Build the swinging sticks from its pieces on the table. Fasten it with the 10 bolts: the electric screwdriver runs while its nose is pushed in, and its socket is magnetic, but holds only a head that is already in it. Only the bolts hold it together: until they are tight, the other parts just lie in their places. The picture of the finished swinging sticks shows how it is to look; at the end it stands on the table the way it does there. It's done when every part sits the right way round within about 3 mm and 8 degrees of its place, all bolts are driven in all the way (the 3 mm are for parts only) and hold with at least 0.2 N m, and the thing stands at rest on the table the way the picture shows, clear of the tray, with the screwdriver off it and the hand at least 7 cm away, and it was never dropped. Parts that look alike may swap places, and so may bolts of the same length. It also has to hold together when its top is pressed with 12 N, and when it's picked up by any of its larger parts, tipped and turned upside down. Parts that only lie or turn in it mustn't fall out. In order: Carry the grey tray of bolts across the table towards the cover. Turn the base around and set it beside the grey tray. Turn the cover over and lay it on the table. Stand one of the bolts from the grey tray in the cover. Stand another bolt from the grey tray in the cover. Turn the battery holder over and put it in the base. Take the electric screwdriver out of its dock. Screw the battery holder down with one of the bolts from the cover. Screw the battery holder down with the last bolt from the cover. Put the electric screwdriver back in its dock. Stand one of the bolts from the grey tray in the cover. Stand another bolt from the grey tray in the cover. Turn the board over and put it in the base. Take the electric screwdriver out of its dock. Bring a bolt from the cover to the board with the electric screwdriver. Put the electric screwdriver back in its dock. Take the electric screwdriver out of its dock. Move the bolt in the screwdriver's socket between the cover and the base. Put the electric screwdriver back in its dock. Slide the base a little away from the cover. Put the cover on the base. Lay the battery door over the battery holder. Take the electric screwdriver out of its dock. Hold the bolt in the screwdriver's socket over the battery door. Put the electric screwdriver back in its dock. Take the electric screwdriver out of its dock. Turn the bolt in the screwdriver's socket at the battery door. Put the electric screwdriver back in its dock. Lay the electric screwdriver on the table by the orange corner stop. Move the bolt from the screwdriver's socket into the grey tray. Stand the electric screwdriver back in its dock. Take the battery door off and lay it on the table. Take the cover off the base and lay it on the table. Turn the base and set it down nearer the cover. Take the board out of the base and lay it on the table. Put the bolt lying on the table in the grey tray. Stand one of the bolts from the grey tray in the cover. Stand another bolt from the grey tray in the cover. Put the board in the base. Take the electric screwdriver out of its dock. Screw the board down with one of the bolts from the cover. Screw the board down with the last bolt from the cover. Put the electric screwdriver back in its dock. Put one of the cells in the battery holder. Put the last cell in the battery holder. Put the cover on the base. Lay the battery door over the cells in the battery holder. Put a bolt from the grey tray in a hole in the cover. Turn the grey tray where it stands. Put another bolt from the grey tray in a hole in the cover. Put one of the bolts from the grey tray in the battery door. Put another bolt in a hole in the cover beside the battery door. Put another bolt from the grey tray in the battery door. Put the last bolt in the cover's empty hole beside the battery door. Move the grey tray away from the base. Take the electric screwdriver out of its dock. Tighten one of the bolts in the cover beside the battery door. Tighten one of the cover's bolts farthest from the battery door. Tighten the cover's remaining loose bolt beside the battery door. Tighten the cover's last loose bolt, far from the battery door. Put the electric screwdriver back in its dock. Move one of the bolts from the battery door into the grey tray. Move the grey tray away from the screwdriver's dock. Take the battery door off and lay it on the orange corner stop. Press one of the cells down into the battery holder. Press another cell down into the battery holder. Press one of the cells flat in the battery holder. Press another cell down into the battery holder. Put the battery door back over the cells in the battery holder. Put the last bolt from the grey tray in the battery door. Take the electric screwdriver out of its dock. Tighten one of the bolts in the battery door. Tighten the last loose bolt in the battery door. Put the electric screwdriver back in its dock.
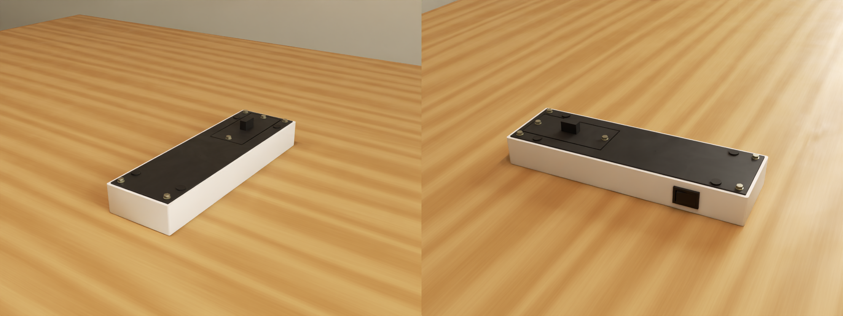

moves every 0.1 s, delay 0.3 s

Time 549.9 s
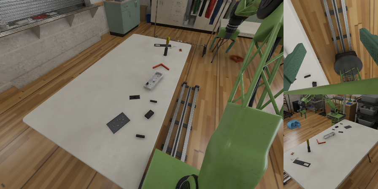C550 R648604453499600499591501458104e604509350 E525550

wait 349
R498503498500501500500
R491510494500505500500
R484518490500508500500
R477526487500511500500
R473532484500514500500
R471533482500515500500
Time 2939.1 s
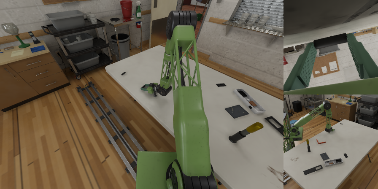C548 R502683445427541555440501420057e547540407 E502548

R504475507502496493500
R507481511502493487500
R510491516503489481500
R513497519504486478500
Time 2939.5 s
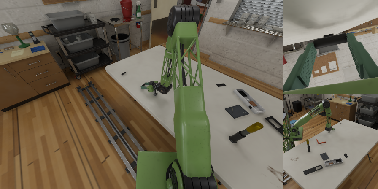C548 R502677446427542555441503419057e547534402 E502548

R513501520504484478500
R512500519504483479500
R512500519503482480500
R512498517502483481500
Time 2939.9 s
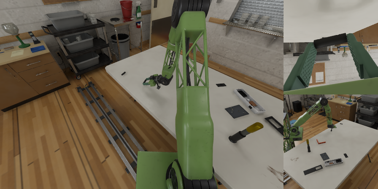C548 R506672452432557546458520412057e548522393 E502548

R511498516501484483500
R510498514501484486500
R511498513500484487500
R511497513500485488500
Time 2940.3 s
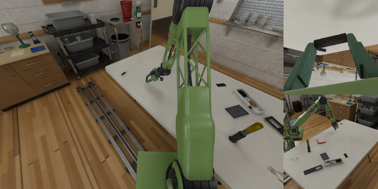C548 R511672460442575531491533406057e547519390 E502548

R511497513500485489500
R511498513499483489500
R512497514498482489500
R512497515497481489500
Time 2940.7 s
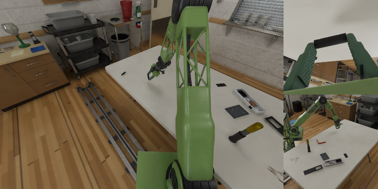C548 R516670467452586519521532408057e546519390 E502548

R512497516496478489500
R513497517495476489500
R515496518494476490500
R515495518494477491500
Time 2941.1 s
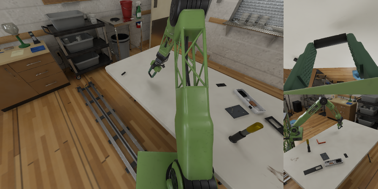C548 R521669473463593505550524417057e545522393 E502548

R514497517494478493500
R511498514494482495500
R508499511496488496500
R504499506497493498500
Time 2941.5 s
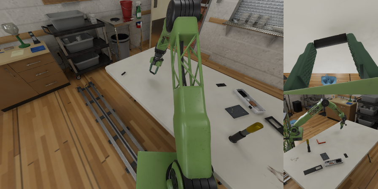C548 R527667480479597486579508440057e543530400 E502548

R502499503498496499500
hold
hold
hold
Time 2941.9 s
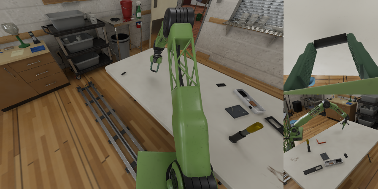C548 R530666485489596476590500457057e542538405 E502548

hold
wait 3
B501501496
B502502489
B504503480
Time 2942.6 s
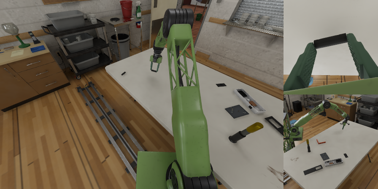C548 R530666485490596476591499458057e542538405 E502548

B506505471
B507508462
B509509454
B510510446
